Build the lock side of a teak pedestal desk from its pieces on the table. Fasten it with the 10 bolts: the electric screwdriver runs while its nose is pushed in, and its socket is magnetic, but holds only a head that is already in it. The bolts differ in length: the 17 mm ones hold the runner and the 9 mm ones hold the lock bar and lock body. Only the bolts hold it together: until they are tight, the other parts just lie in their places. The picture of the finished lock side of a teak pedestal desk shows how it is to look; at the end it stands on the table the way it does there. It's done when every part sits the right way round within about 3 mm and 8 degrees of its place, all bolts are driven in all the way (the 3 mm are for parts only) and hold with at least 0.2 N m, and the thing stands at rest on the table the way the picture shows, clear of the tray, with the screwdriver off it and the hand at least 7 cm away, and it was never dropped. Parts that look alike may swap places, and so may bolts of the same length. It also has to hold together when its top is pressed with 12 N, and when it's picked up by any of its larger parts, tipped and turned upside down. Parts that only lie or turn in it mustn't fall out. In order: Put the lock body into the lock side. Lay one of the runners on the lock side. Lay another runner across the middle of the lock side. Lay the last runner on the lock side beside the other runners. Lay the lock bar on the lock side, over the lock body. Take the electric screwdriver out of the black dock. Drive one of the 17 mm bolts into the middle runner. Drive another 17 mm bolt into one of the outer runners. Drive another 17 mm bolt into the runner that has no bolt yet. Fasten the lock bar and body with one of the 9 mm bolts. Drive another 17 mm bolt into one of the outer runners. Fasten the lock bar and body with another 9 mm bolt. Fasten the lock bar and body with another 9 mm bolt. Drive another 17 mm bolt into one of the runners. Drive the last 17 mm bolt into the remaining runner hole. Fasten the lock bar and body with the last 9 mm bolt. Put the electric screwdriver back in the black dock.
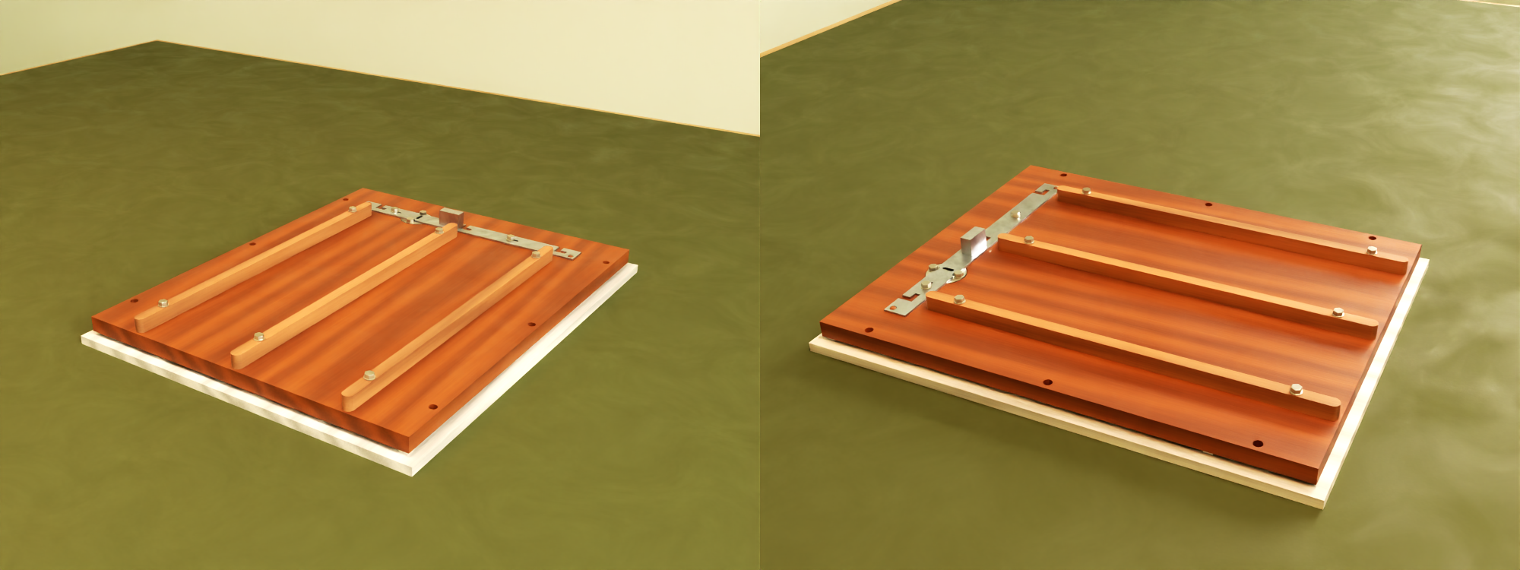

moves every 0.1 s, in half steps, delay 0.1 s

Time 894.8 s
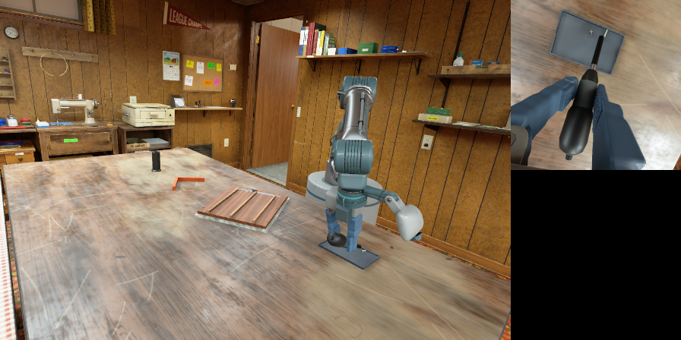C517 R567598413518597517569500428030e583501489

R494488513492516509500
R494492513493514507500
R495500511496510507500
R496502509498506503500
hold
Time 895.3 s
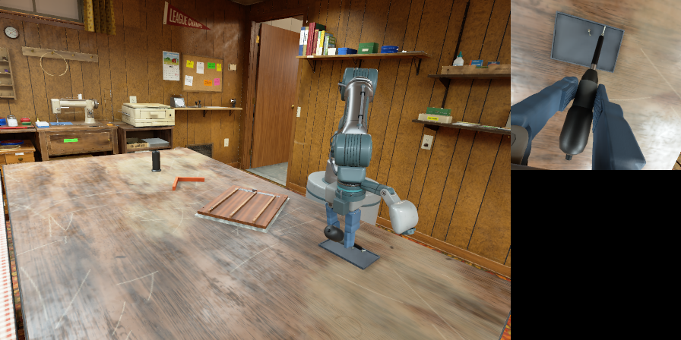C517 R566598416513599510560500420030e584495493

hold
hold
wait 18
R502496504
R507496504
R508496506
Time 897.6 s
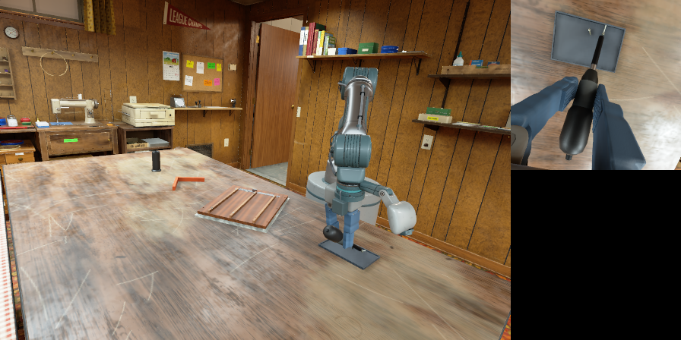C517 R566598416513599509560500420030e584495493

R510498507
R507500507
R504500505
R501500503
R502500501
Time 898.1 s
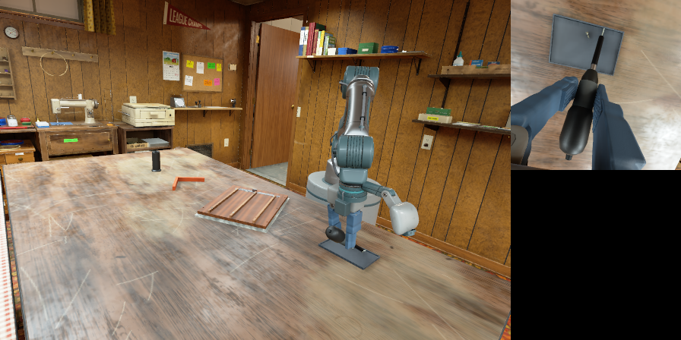C517 R568599417513599509560500420030e584494494

R502500501
R502498504
R499498504
hold
R501498503
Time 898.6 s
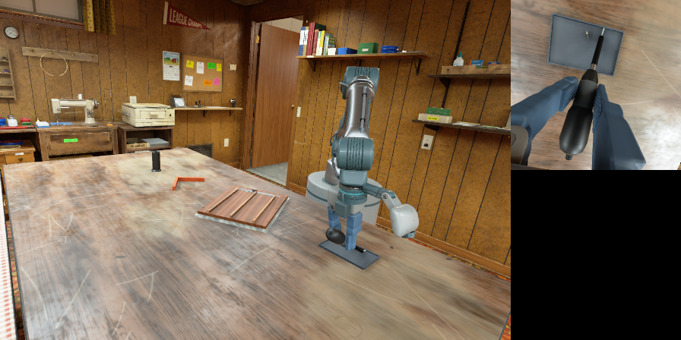C517 R568600417513599509560500420030e584495493

hold
R502498504
R502500504
R501496503
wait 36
R502496504
hold
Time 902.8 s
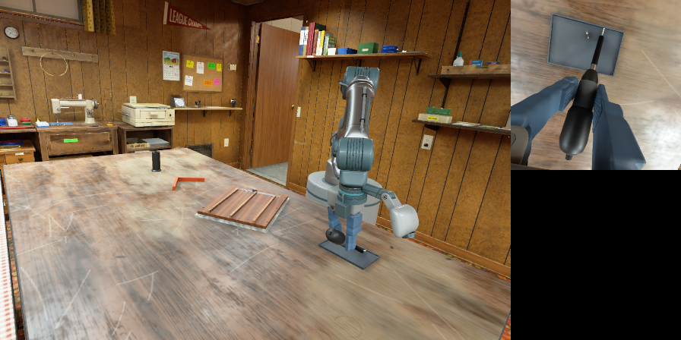C517 R568600417513599510560500420030e584495493

R504496505
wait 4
R502496504
hold
hold
R502494504
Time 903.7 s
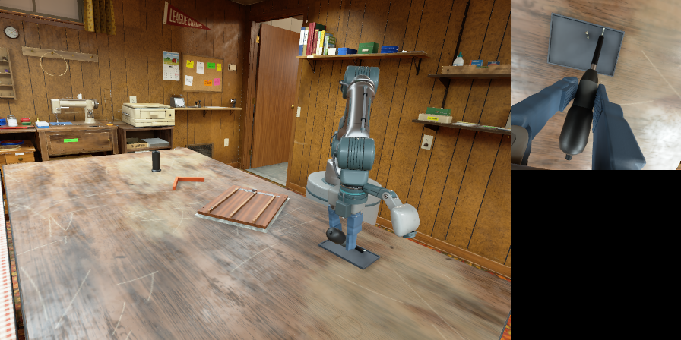C517 R568600417513599509560500420030e585494494

hold
R505494503
R505494503
R502494504
R501496503504500498500
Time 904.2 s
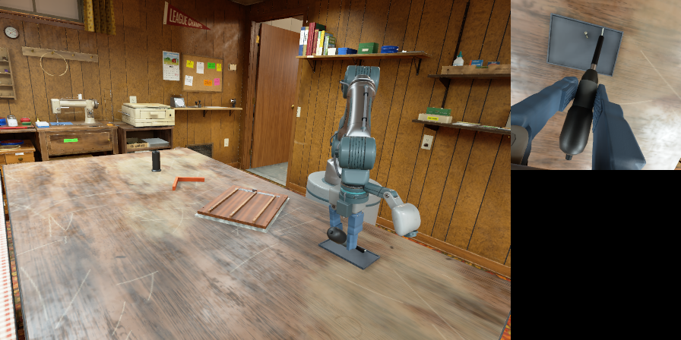C517 R569599417512599509560499420030e585494494

R499498504506500494500
R501502503504500493500
R501500506504500493500
R502500504504500493500
R502500504506500494500
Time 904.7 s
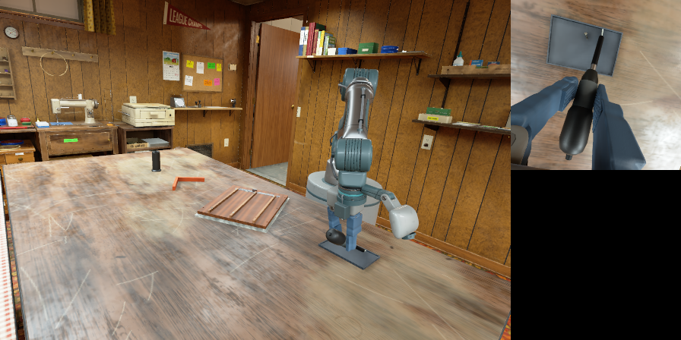C517 R568600416517598512560499420030e583497492

R499502504506500494500
R501500506504500493500
R501498506504500493500
hold
hold
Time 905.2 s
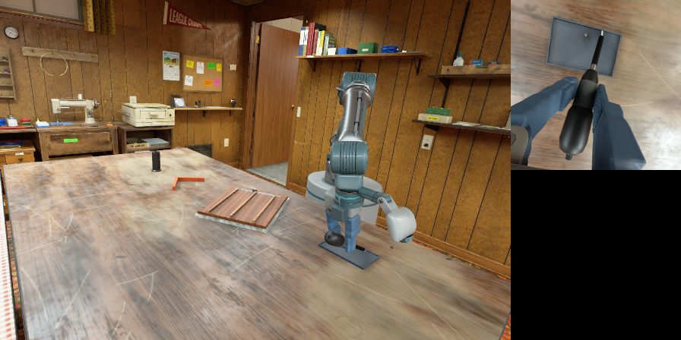C517 R568601416520597515560500420030e582500490

R504496505
hold
hold
hold
hold
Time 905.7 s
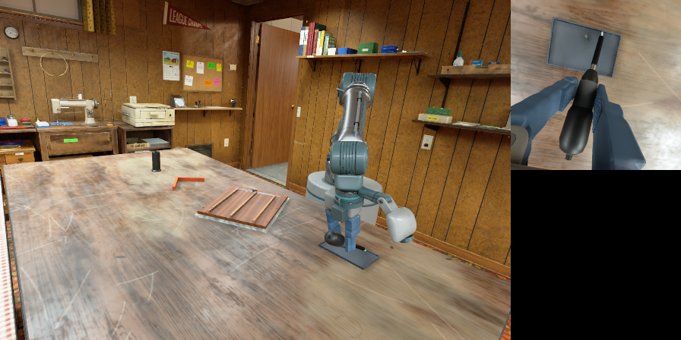C517 R568600416520597515560500420030e582500490

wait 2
R501496503
hold
R499494502
R496494499
R492492497
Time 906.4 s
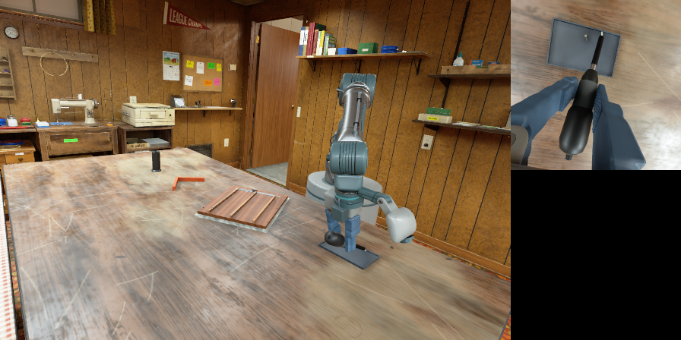C517 R568600416521597515560500420030e582500490

R491492499
R490490501
R491490503
R492490504
R495492504
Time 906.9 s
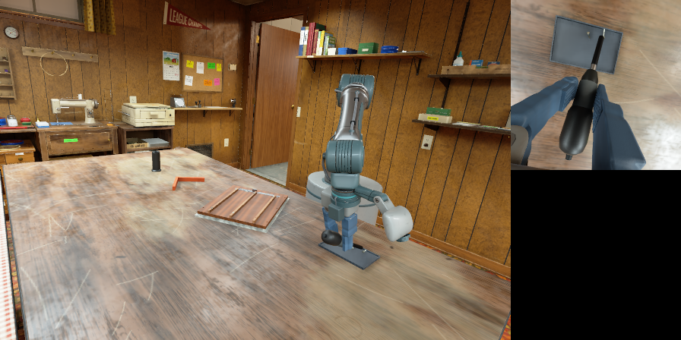C517 R565599416521597515560500420030e580501490

hold
hold
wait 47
R501490503502500501500
R500478500504496508500
R499472497510494514500
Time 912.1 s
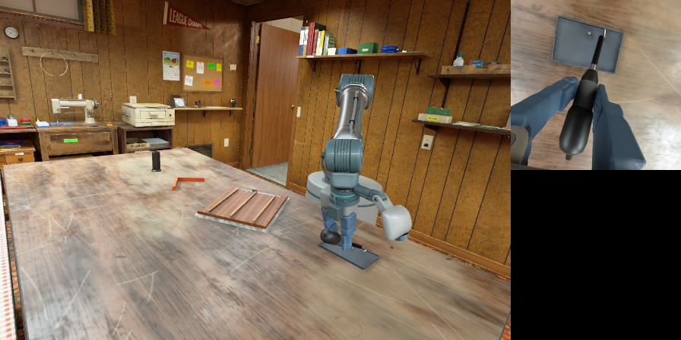C517 R565598416520597516560501420030e581501489

R496476495516492523500
R491488496520492528500
R491500496522494529500
R493508500522496529500
R498514499519496525500
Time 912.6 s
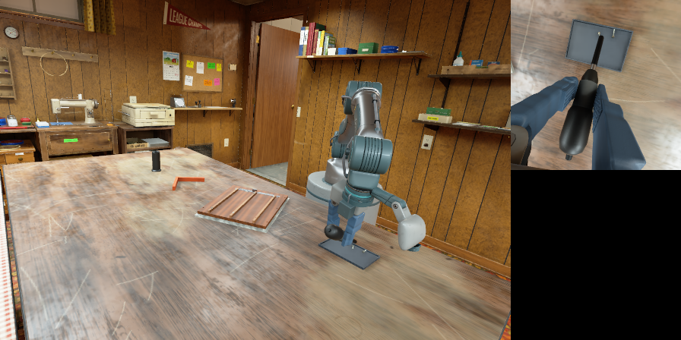C517 R563596414499595532562526426030e587510482

R504514498514496522500
R504514501512496518500
R504512501508498513500
R501512503
R499506504
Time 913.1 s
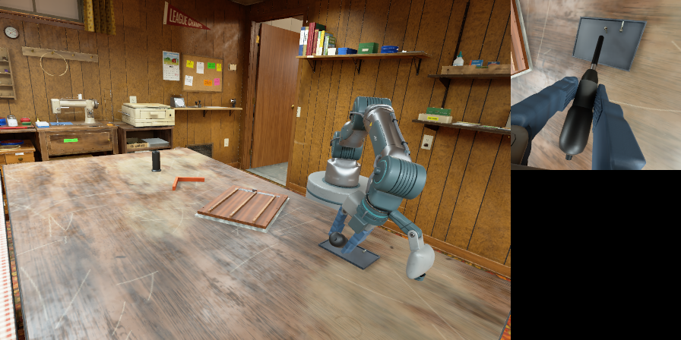C517 R564600413483589543558544431030e591518477

R499502504
hold
hold
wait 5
R501498503
R501500503
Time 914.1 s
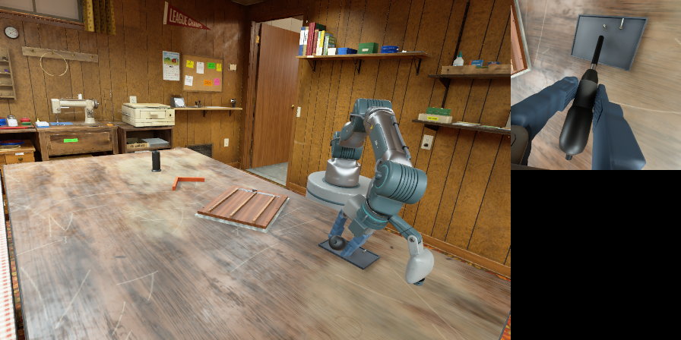C517 R564601413484589542558544431030e591518477

R501500503
R501500503
hold
R501498503
R501498503
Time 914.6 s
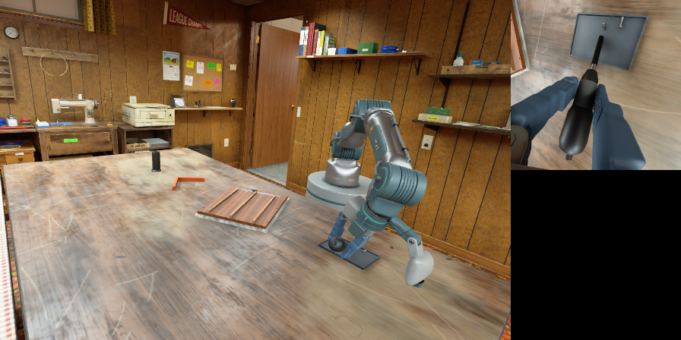C517 R564603413484589543558544431030e591519476

hold
R501498503
R499498502
R499500502
R501494503
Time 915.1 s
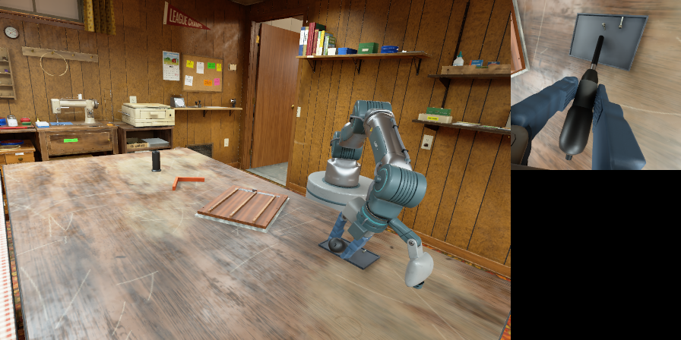C517 R564603413484589543558544432030e591520476

R501494503
hold
hold
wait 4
R499496502
hold
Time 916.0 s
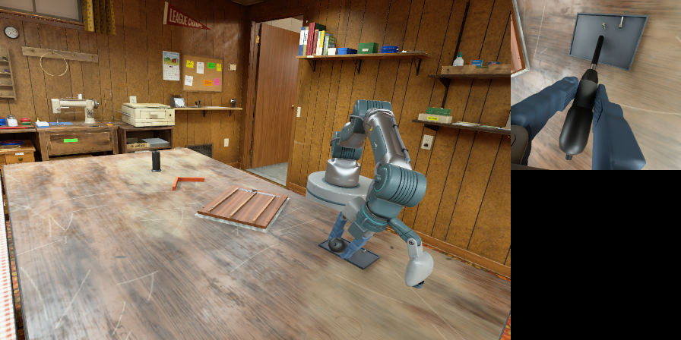C517 R564603413484589543558544431030e591519476

R501498503
hold
hold
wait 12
R500494500493494496500
R499492497486488488500
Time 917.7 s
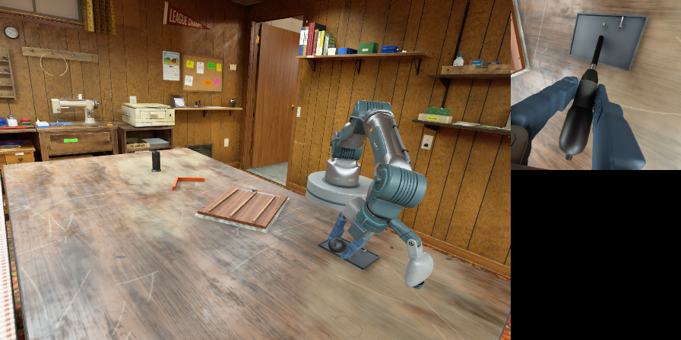C517 R564603413484589543559544432030e591519476

R500494500482484481500
R502496501483486479500
R502498501488490485500
hold
hold
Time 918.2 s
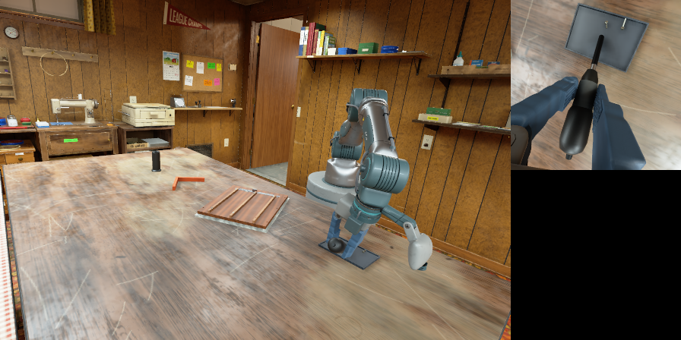C517 R564603413493595531572526435030e588511481

hold
hold
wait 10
R501496503497500501500
R502496504493496496500
R503494502487490487500
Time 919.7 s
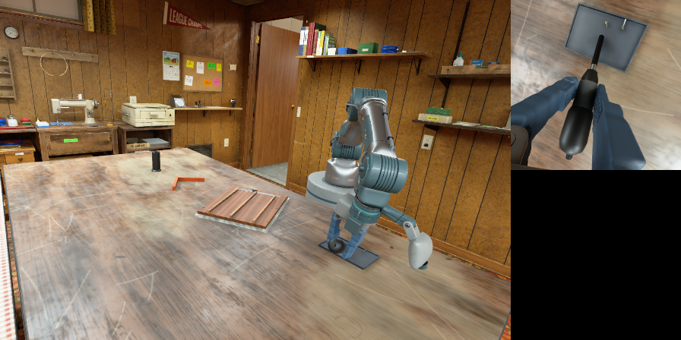C517 R564603413493595531572526435030e588510482

R503494502483486482500
R503494502485486480500
R503496502490490486500
hold
hold
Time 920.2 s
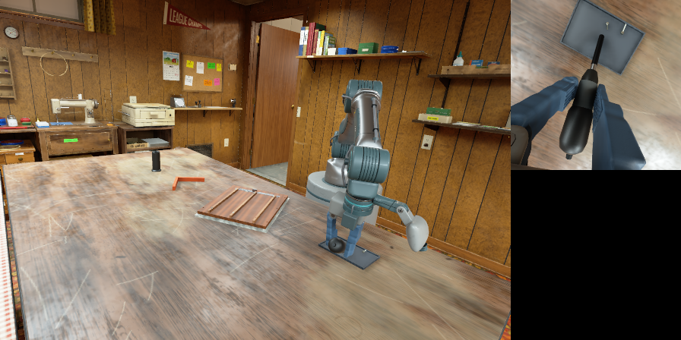C517 R565602413505598521580509441030e585505485

hold
hold
hold
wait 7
R499496502496500499500
R500494500491494492500
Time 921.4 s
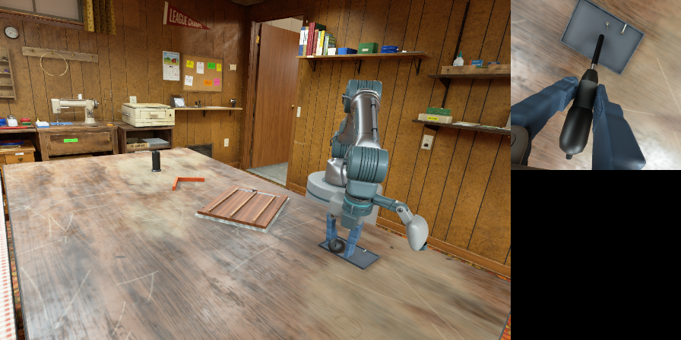C517 R565602413505598521580509441030e585505486

R500494500486488486500
R502494501483486482500
R502496501485488483500
R502496501491492489500
hold
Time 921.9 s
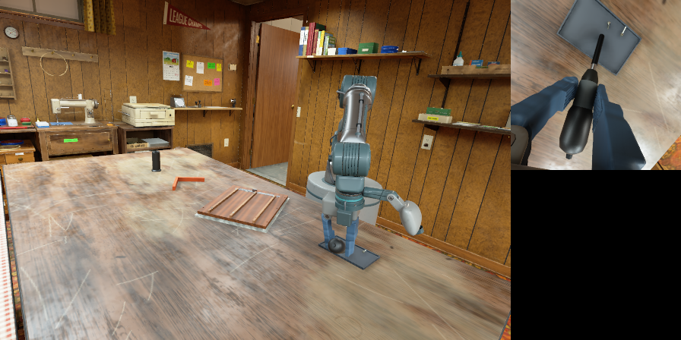C517 R565601412517598512586491449030e581502489

hold
hold
hold
R501498503497500501500
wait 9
R501496503496498499500
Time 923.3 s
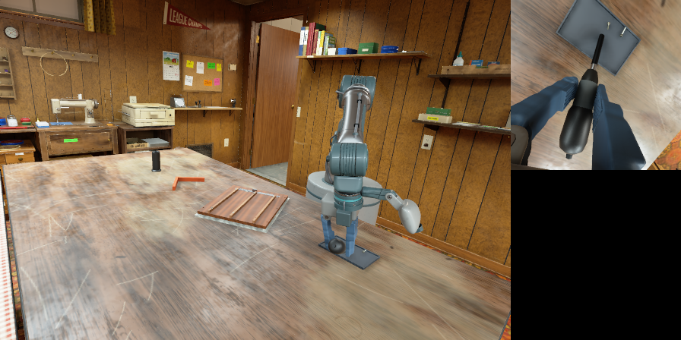C517 R566601412518598512586491450030e581502489

R501494503488494492500
R502492504484488484500
R501492503482486481500
R503494502485486483500
hold
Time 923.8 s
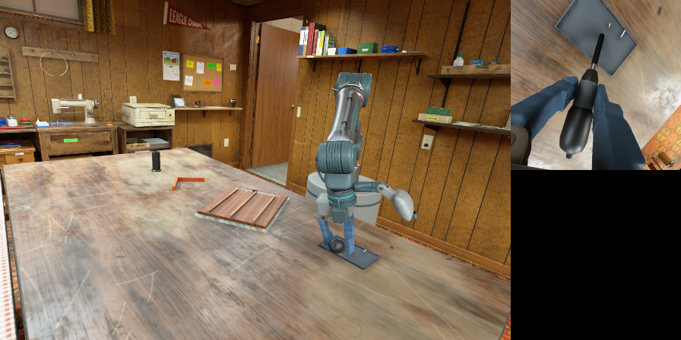C517 R566601413530595504588473461030e578499492

R502496501497498498500
hold
R499496502497500501500
hold
hold
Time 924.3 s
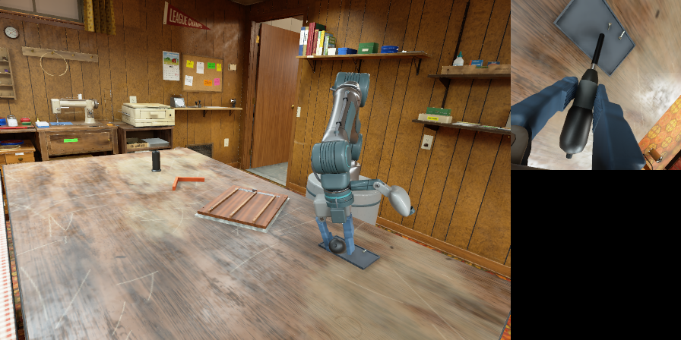C517 R566600413531595504588473461030e577500492

hold
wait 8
R501496503495496497500
R501494503489492488500
R501492503485488483500
R499494504485486480500
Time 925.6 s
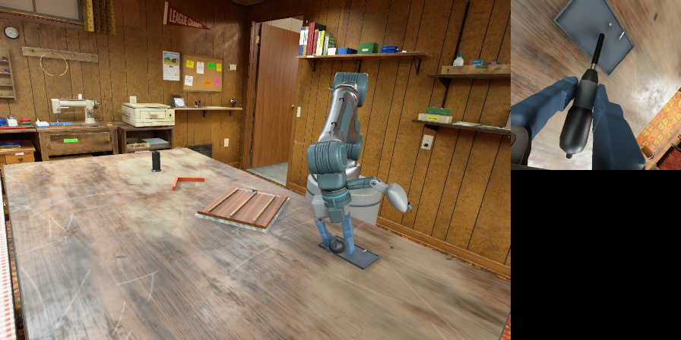C517 R566600413538593500587464467030e575500493

R502494504488488485500
R501496503493494493500
hold
hold
hold
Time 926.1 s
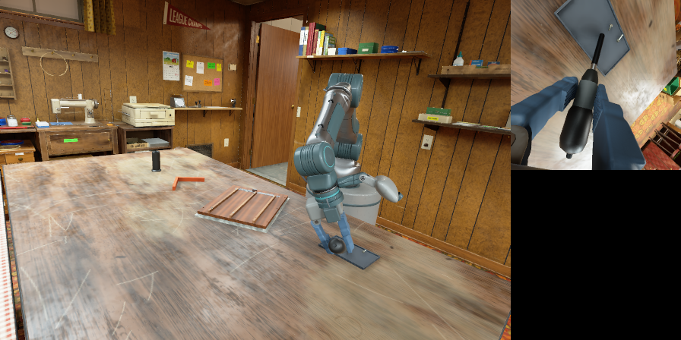C517 R566600413545590498586457473030e573500493

hold
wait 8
R501498503502504508500
R500498500508512517500
R500498500512516525500
R498500499513518528500
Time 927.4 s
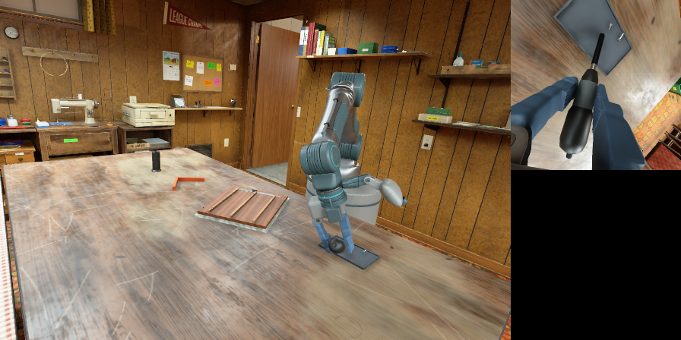C517 R566600413536593501588467465030e576499493

R497500501514516526500
R497500501514516526500
R496498502514516526500
R496498502514518526500
R496498502514518526500
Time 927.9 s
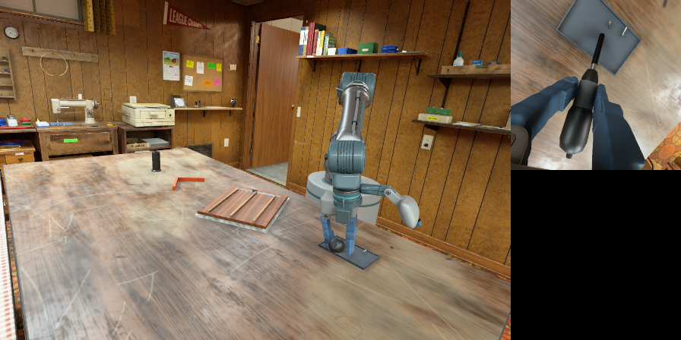C517 R565601412514598510586493449030e583500490

R497498501517518526500
R499498502513512521500
hold
hold
hold
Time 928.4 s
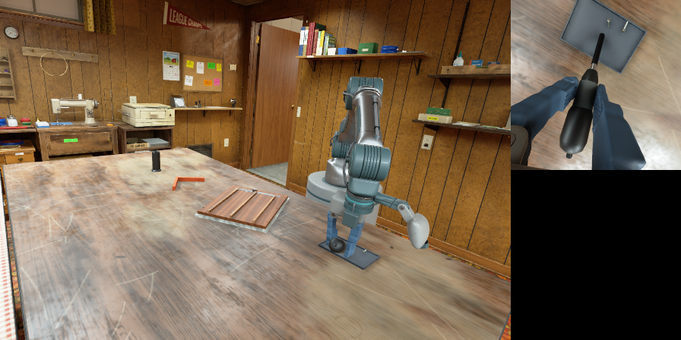C517 R565602412502598518581509442030e586502487

hold
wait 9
R499496502502504504500
R498498503506508509500
R498500503510512514500
R498500503511512517500
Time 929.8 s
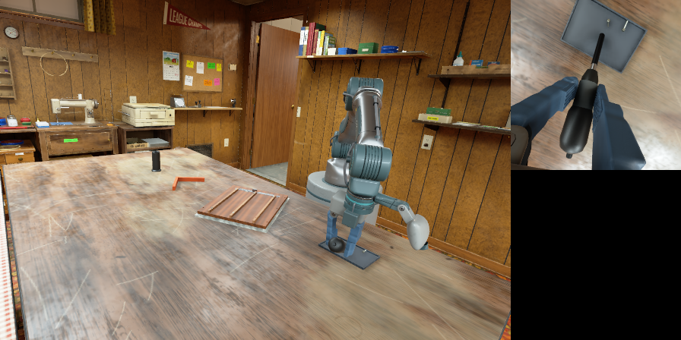C517 R564602412498598522577515439030e587504485

R499498502508508513500
hold
R499496504
hold
hold
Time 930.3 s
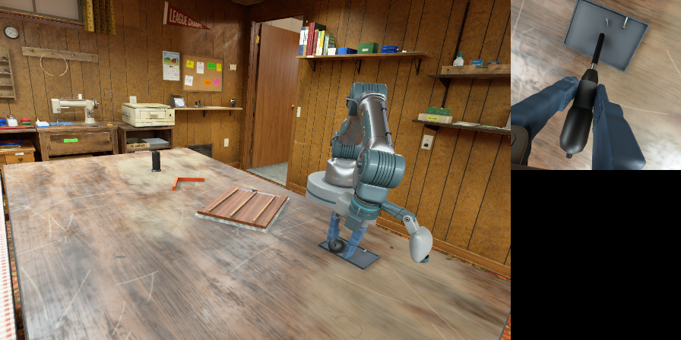C517 R564602412494596526574522437030e588507484

hold
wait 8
R501496503501504506500
R499496504506508513500
R498498503508510517500
R498498503509510516500
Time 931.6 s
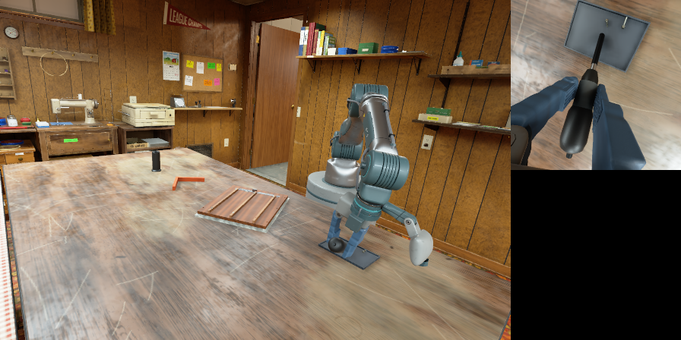C517 R564602413489595530570529434030e590509482

R499498502507506512500
hold
hold
hold
hold
